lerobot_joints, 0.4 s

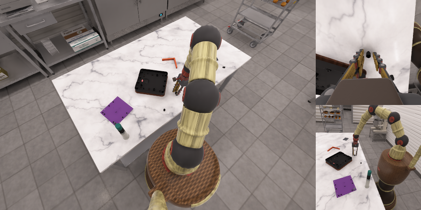R joints 49 38 31 84 21 35 42, 439 -384 31, 8 21 -97, -95 32 -1, 31. Torso joints 269. Base. Camera 28 144 983, 38 -30 -88, -62 -78 0
{"j1.pos": 48.9, "j2.pos": 38.2, "j3.pos": 31.1, "j4.pos": 84.1, "j5.pos": 20.7, "j6.pos": 34.6, "j7.pos": 41.6, "grip.pos": 23, "t1.pos": 268.6, "forward.pos": 0.0, "left.pos": 0.0, "turn_left.pos": 0.0}

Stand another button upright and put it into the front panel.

{"j1.pos": 43.2, "j2.pos": 34.7, "j3.pos": 31.9, "j4.pos": 89.4, "j5.pos": 1.2, "j6.pos": 23.6, "j7.pos": 64.3, "grip.pos": 7, "t1.pos": 268.6, "forward.pos": 0.0, "left.pos": 0.0, "turn_left.pos": 0.0}
